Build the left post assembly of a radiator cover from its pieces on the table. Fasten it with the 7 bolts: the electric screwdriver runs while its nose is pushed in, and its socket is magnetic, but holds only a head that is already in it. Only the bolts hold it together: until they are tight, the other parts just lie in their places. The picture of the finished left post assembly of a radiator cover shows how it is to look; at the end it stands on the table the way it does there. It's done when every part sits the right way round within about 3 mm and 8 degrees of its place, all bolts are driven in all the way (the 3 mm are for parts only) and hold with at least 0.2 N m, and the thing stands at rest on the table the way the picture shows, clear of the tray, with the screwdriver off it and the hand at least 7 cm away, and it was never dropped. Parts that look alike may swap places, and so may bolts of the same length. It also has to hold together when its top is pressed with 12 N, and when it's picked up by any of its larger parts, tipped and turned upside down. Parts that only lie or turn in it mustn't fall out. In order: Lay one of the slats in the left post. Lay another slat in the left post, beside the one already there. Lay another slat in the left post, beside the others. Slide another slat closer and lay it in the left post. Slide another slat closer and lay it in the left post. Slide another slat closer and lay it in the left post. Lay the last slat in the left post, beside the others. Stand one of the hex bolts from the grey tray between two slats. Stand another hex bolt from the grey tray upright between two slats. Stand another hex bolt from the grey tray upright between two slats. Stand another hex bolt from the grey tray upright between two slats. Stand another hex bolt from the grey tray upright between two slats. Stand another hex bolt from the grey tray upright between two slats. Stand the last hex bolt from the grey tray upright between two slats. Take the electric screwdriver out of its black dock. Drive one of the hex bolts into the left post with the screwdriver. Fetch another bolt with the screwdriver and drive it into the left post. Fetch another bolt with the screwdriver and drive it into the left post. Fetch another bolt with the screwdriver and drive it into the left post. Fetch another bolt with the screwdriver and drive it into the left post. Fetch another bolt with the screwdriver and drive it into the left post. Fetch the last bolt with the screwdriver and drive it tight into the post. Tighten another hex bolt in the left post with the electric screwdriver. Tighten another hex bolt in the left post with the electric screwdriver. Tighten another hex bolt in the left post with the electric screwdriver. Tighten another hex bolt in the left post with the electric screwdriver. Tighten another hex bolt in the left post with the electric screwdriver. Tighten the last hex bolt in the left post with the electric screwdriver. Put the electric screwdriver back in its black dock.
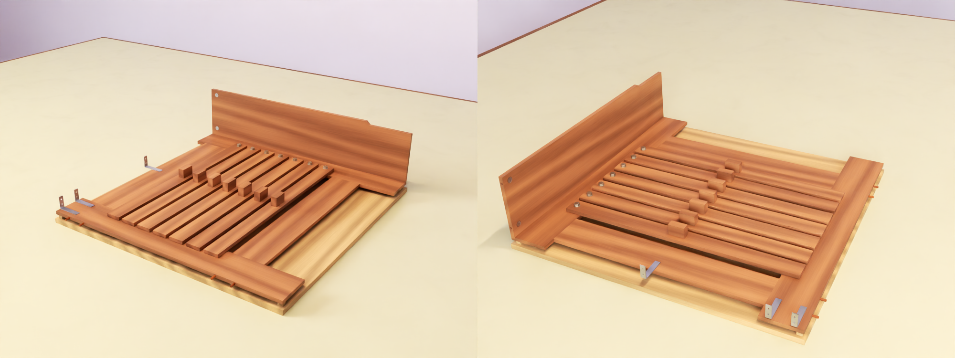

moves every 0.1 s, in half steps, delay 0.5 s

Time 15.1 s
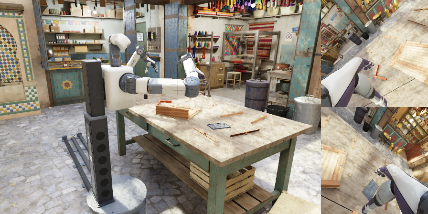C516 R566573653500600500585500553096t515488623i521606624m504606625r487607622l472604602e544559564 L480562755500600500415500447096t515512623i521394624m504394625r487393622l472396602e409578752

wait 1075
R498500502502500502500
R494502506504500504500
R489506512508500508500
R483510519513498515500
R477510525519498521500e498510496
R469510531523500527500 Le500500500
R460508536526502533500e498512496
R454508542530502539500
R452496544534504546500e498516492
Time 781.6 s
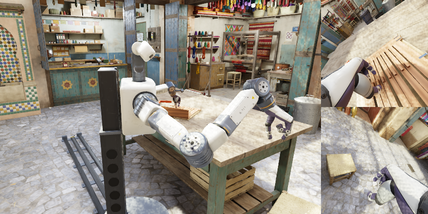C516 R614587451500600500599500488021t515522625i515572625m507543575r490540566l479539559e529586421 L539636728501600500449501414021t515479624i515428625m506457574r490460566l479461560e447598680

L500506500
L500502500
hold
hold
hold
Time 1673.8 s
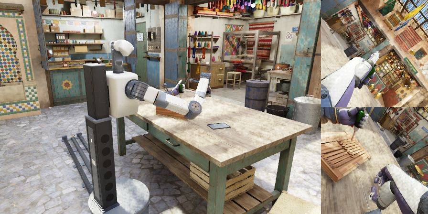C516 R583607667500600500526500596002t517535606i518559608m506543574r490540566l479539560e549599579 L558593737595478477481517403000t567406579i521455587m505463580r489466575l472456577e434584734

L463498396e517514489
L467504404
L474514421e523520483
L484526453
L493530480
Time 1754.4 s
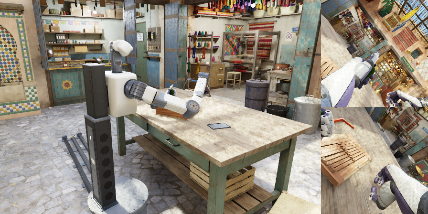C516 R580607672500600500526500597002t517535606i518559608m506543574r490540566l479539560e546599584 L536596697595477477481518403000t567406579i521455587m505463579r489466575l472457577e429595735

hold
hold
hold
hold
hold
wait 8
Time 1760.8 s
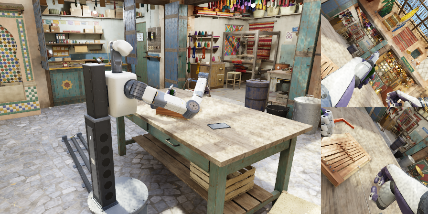C516 R580607672500600500526500597002t517535606i518559608m506543574r490540566l479539560e546599584 L536596697595477477481518403000t567406579i521455587m505463579r489466575l472457577e429595735

hold
hold
hold
hold
hold
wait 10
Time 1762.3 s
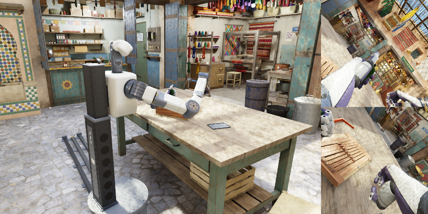C516 R580607672500600500526500597002t517535606i518559608m506543574r490540566l479539560e546599584 L536596697595477477481518403000t567406579i521455587m505463579r489466575l472457577e429595735

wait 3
L500502500e504494500
L500504500
L500506500
hold
L498504500
hold
L500502500
L500502500
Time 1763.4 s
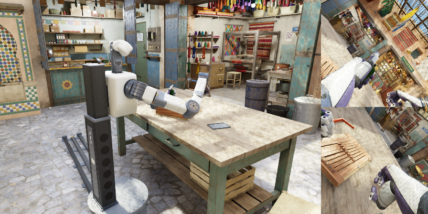C516 R580607672500600500526500597002t517535606i518559608m506543574r490540566l479539560e546599584 L536597697595476477481518403000t567406579i521455587m505463579r489466575l472457577e430594735

L500504500
L500506500
hold
hold
hold
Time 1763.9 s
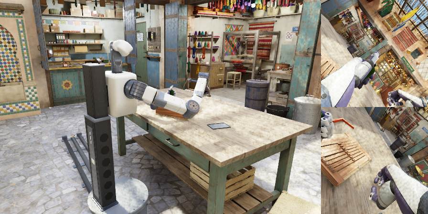C516 R580607672500600500526500597002t517535606i518559608m506543574r490540566l479539560e546599584 L536598697595477477481518403000t567406579i521455587m505463579r489466575l472457577e430595735

hold
hold
hold
hold
L502500498
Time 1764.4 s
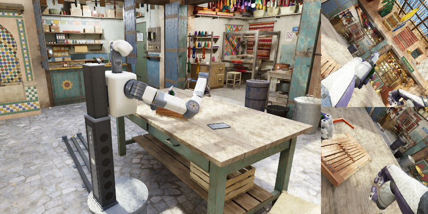C516 R580607672500600500526500597002t517535606i518559608m506543574r490540566l479539560e546599584 L536599697595477477481518403000t567406579i521455587m505463579r489466575l472457577e430596735

hold
L504500496
L504500498
L502502498
hold
L500502500
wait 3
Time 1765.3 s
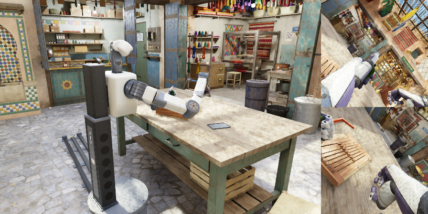C516 R580607672500600500526500597002t517535606i518559608m506543574r490540566l479539560e546599584 L537599696595477477481518403000t567406579i521455587m505463579r489466575l472457577e430596734

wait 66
L500500500
L500502500
L500506498
L500506498
L500508500
hold
L500510502
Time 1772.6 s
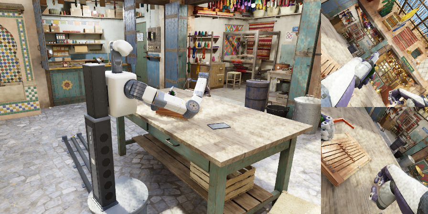C516 R580607672500600500526500597002t517535606i518559608m506543574r490540566l479539560e546599584 L537600696595477477481518403000t567406579i521455587m505463579r489466575l472457577e430596734

hold
L498508500
hold
hold
hold
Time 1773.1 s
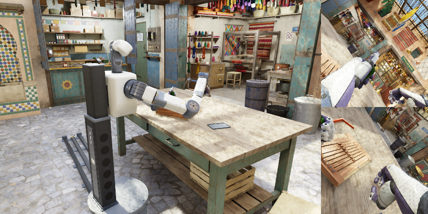C516 R580607672500600500526500597002t517535606i518559608m506543574r490540566l479539560e546599584 L537601696595477477481518403000t567406579i521455587m505463579r489466575l472457577e431597734

L500508500
hold
hold
hold
hold
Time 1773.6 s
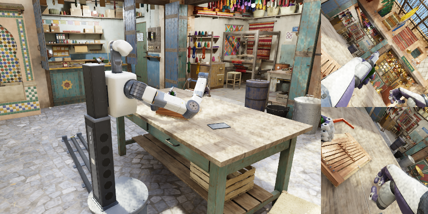C516 R580607672500600500526500597002t517535606i518559608m506543574r490540566l479539560e546599584 L537601696595477477481519404000t567406579i521455587m505463579r489466575l472457577e430597734

hold
L500508500
hold
hold
hold
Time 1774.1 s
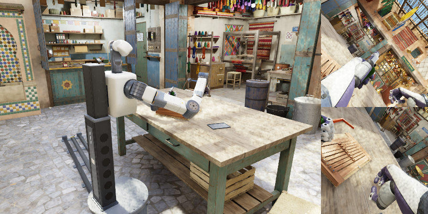C516 R580607672500600500526500597002t517535606i518559608m506543574r490540566l479539560e546599584 L537601696595477477481519404000t567406579i521455587m505463579r489466575l472457577e430597734

hold
L500510500
hold
hold
hold
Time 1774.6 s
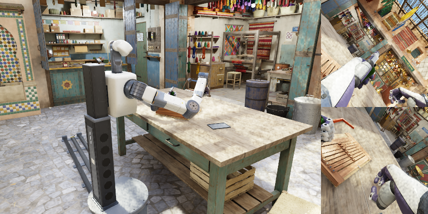C516 R580607672500600500526500597002t517535606i518559608m506543574r490540566l479539560e546599584 L537601696595477477481519404000t567406579i521455587m505463579r489466575l472457577e430597734

hold
hold
hold
hold
L500510500
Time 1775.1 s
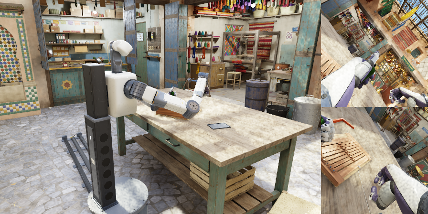C516 R580606672500600500526500597002t517535606i518559608m506543574r490540566l479539560e546599584 L537601696595477477481519404000t567406579i521455587m505463579r489466575l472457577e430597734

hold
hold
hold
hold
hold
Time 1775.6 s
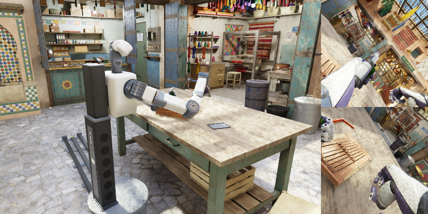C516 R580607672500600500526500597002t517535606i518559608m506543574r490540566l479539560e546599584 L537601696595477477481519404000t567406579i521455587m505463579r489466575l472457577e430597734

hold
L498510502
hold
hold
hold
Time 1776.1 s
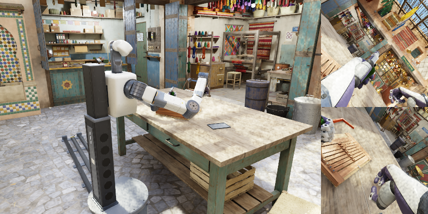C516 R580607671500600500526500597002t517535606i518559608m506543574r490540566l479539560e546599584 L537601696595477477481519404000t567406579i521455587m505463579r489466575l472457577e431597734

hold
L500506500
L500498500
L500492502e502490502
L498494502
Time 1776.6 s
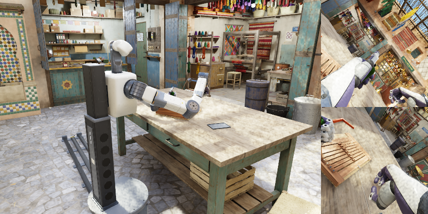C516 R580607671500600500526500597002t517535606i518559608m506543574r490540566l479539560e546599584 L537601696595477477481518404000t567406579i521455587m505463579r489466575l472457577e430597734

hold
hold
hold
hold
hold
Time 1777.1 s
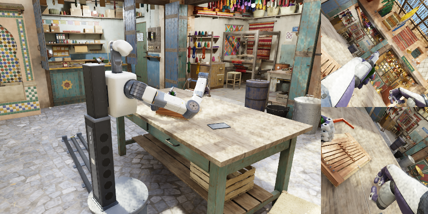C516 R580607672500600500526500597002t517535606i518559608m506543574r490540566l479539560e546599584 L537601696595477477481518403000t567406579i521455587m505463579r489466575l472457577e431597734

hold
hold
hold
hold
hold
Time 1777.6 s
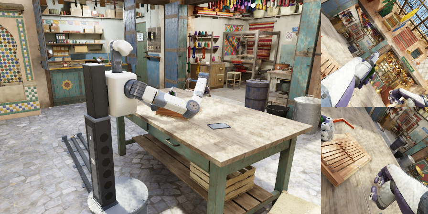C516 R580607672500600500526500597002t517535606i518559608m506543574r490540566l479539560e546599584 L537601696594476477481518403000t567406579i521455587m505463579r489466575l472457577e431596734

hold
hold
hold
hold
hold
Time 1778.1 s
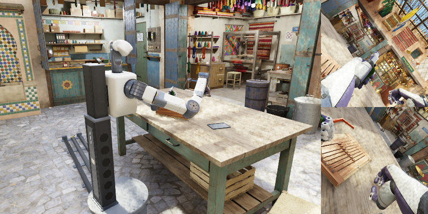C516 R580607672500600500526500597002t517535606i518559608m506543574r490540566l479539560e546599584 L537600696594476477481518403000t567406579i521455587m505463579r489466575l472457577e431596734

hold
hold
hold
hold
hold
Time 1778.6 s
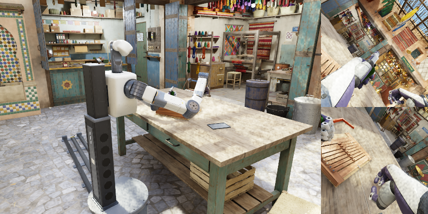C516 R580607672500600500526500597002t517535606i518559608m506543574r490540566l479539560e546599584 L537600696595476477481518403000t567406579i521455587m505463579r489466575l472457577e431596734

hold
hold
hold
hold
hold
hold
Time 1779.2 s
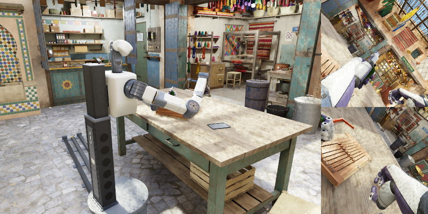C516 R580607672500600500526500597002t517535606i518559608m506543574r490540566l479539560e546599584 L537600696595476477481518403000t567406579i521455587m505463579r489466575l472457577e431596734

hold
hold
hold
hold
hold
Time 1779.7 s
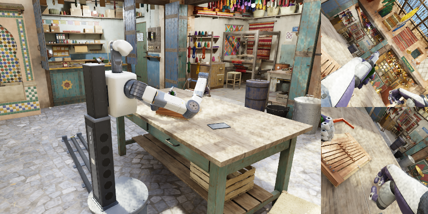C516 R580607672500600500526500597002t517535606i518559608m506543574r490540566l479539560e546599584 L537600696595476477481518403000t567406579i521455587m505463579r489466575l472457577e431596734

hold
hold
hold
hold
hold
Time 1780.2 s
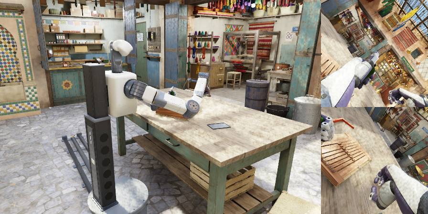C516 R580607672500600500526500597002t517535606i518559608m506543574r490540566l479539560e546599584 L537600696595476477481518403000t567406579i521455587m505463579r489466575l472457577e431596734

hold
hold
hold
hold
hold
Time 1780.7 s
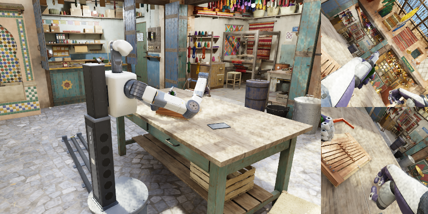C516 R580607672500600500526500597002t517535606i518559608m506543574r490540566l479539560e546599584 L537600696595476477481518403000t567406579i521455587m505463579r489466575l472457577e431596734

hold
hold
hold
hold
hold
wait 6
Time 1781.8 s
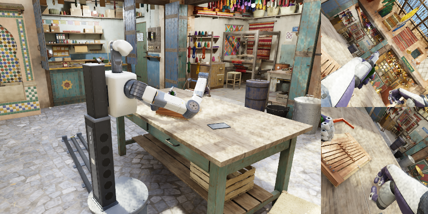C516 R580607672500600500526500597002t517535606i518559608m506543574r490540566l479539560e546599584 L537600696595476477481518403000t567406579i521455587m505463579r489466575l472457577e431596734

hold
hold
hold
hold
hold
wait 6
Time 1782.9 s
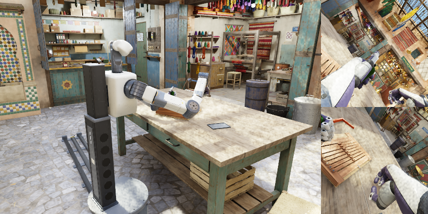C516 R580607672500600500526500597002t517535606i518559608m506543574r490540566l479539560e546599584 L537600696595476477481518403000t567406579i521455587m505463579r489466575l472457577e431596734

hold
hold
hold
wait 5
L500500500
L500504500
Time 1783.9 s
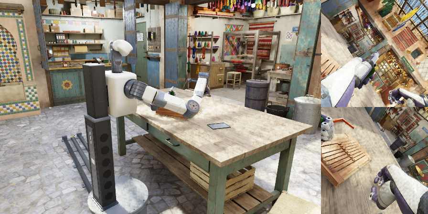C516 R580607672500600500526500597002t517535606i518559608m506543574r490540566l479539560e546599584 L537600696595476477481518403000t567406579i521455587m505463579r489466575l472457577e431596734

hold
L500504500
L500506500
hold
L500506500
hold
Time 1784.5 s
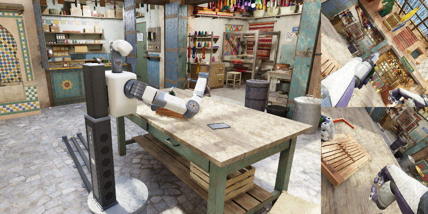C516 R580607672500600500526500597002t517535606i518559608m506543574r490540566l479539560e546599584 L537601696594476477481518403000t567406579i521455587m505463579r489466575l472457577e431597734

hold
L498506500
hold
hold
hold
hold
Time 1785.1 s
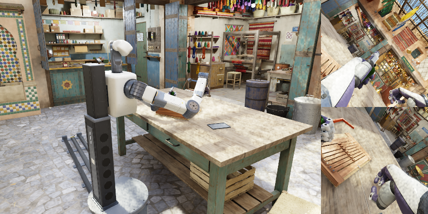C516 R580607672500600500526500597002t517535606i518559608m506543574r490540566l479539560e546599584 L537601696595477477481518403000t567406579i521455587m505463579r489466575l472457577e431597734

hold
hold
L500508500
hold
hold
L500506502
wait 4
